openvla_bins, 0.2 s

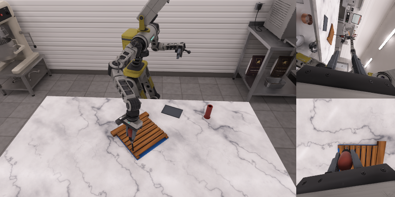R -98 208 1000, -11 85 51, -78 -40 48, 32. L 268 -388 1592, -32 61 -72, -1 -76 -65, 40. Base. Camera 987, -1 -76 -65

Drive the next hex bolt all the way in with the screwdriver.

126 118 122 128 128 128 0 128 128 128 128 128 128 93 128 128 128
